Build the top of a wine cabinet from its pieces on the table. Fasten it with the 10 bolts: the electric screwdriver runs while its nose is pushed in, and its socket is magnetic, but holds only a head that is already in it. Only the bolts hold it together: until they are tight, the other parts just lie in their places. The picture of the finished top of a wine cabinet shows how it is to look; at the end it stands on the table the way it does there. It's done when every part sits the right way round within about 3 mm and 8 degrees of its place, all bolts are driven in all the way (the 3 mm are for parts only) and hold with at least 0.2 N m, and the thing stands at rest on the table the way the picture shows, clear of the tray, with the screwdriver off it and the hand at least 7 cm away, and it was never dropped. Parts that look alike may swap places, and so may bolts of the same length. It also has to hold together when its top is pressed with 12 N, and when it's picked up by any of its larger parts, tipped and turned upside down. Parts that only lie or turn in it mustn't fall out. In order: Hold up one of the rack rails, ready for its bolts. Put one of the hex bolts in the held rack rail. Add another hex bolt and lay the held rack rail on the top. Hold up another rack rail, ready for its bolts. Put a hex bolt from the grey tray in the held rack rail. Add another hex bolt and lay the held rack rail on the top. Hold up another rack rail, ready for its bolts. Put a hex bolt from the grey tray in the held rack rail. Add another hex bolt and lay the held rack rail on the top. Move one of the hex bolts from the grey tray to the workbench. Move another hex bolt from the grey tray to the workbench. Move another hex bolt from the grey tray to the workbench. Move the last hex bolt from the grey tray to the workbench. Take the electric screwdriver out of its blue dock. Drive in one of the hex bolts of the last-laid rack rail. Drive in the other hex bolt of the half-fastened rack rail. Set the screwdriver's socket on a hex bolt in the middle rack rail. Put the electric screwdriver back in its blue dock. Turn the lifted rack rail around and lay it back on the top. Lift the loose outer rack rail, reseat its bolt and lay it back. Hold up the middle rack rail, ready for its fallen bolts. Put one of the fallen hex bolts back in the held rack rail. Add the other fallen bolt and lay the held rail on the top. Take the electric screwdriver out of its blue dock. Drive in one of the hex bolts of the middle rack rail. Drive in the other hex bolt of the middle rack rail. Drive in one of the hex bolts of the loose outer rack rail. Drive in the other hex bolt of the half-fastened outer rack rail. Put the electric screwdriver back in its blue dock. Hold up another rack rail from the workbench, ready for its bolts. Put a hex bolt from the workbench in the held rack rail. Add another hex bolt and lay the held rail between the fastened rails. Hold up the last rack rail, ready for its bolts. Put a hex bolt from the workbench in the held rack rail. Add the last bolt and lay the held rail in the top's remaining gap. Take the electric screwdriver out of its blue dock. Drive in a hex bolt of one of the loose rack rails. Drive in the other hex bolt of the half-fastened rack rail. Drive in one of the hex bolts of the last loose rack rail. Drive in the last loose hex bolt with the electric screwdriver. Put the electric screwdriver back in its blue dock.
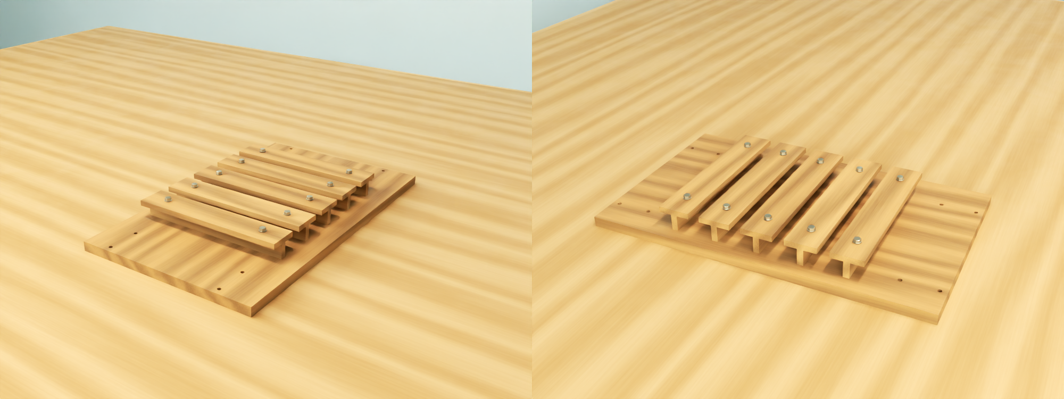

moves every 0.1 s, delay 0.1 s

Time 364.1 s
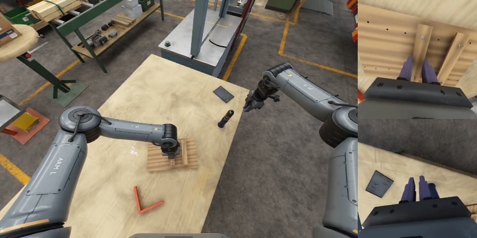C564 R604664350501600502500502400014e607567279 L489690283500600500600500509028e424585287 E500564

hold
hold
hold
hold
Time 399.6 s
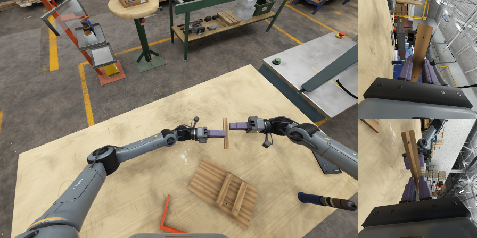C564 R560636305403524510475404490014e638577224 L553638294597479490478403491028e421624262 E500564

R536501498497506495500
R542506497495509492500
R547509497493512490500 L500501502500500501500
R550512496492514488500 L500503505499500502500
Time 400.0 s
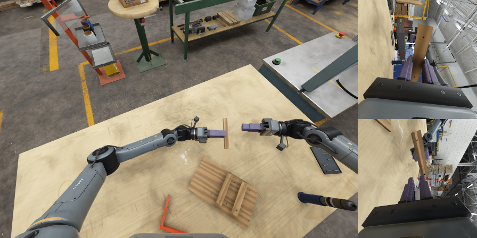C564 R579639304409535520464407501017e641572215 L553639294597479490478403491028e421624262 E500564

R551513496492515486500 L498507511499499504500
R552514496492516486500 L497511517498499507500
R553514496492516486500 L496515523497499509500
R553513495491516486500 L496516526497498511500
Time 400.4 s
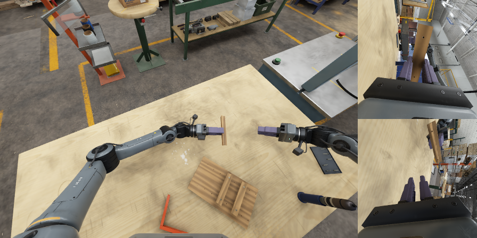C564 R603645302425556535448417523017e642567206 L552643301599488492487401493028e421622265 E500564

R553513494491516486500 L495518528497498512500
R553514493492515486500 L494518530497498512500
R554513494492515487500 L495517528497498511500
R554512494491516487500 L496515524498499510500
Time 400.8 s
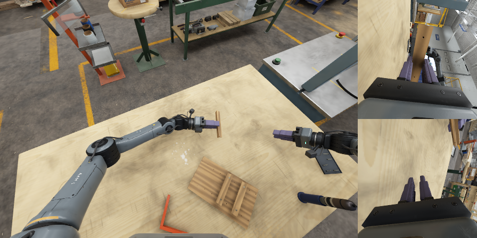C564 R627651299448575541441433546017e642564201 L550651314600505495505400498028e424616270 E500564

R554512493491516486500 L497511517498499507500
R554512493492516485500 L498507512499499505500
R553512493492516486500 L499504505
R554512493492516486500 L500501502500500501500
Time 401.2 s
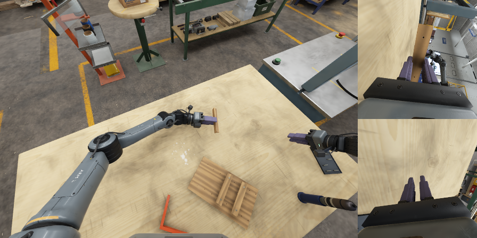C564 R652656295476588540444453568017e642563201 L549654319599513496513401500028e427613273 E500564

R554512493491516486500
R554511493491516486500
R554511493492516486500
R554511493492516486500
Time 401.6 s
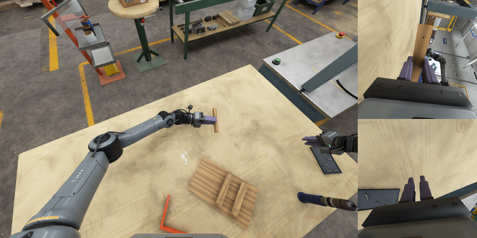C564 R676661291504595531455474585017e642566206 L549654319599513496513401500028e427613273 E500564

R554511492491516486500
R555511492491515486500e496513529
R553509492492515486500
R548506494493514487500
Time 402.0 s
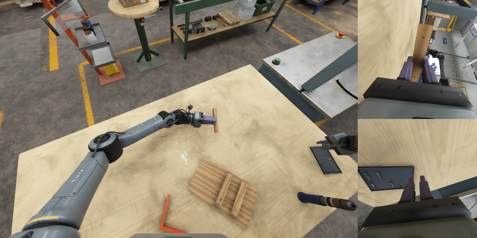C564 R701665287529595515473493596017e640572219 L549655319599513496513401500028e427613273 E500564

R538507493494511490500
R526505495496508492500 L499500500
R515503498497505495500
hold
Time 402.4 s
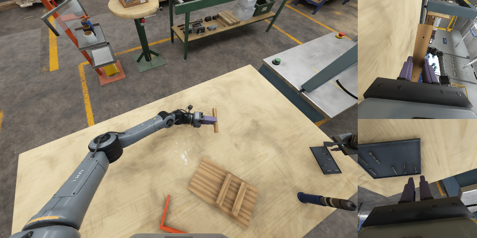C564 R713667284540591503486502599017e637578230 L549655319599513496513401500028e427613273 E500564

hold
hold
R500501500
hold
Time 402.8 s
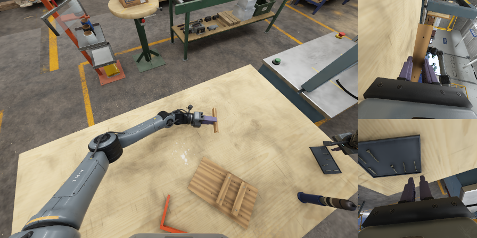C564 R714668284541591503486503599017e636578230 L549655319599513496513401500028e427613273 E500564

hold
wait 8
R500501500
R501504499
R501509499
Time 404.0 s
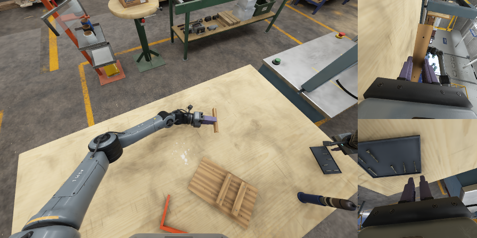C564 R714668284541591503486503599017e636578231 L549655319599513496513401500028e427613273 E500564

R501513499500501500500
R501513499
R500509499
R500505499500500500494
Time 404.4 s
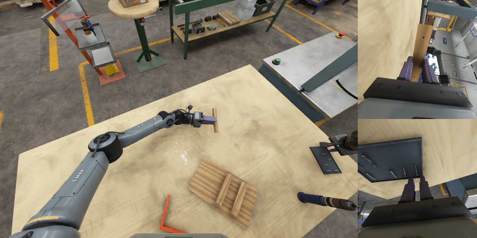C564 R714673284541591503487503599017e635581233 L549655319599513496513401500028e427613273 E500564

hold
R500500499
R500500498500500500504
hold
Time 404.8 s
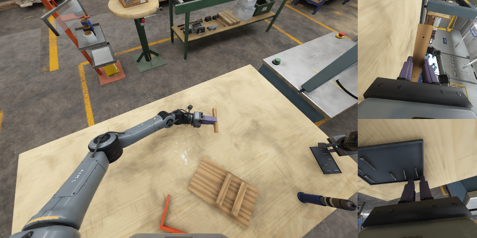C564 R714674283541591503487503599012e635581233 L549655319599513496513401500028e427613273 E500564

R501500499
R500500499
R499501500
R500503499
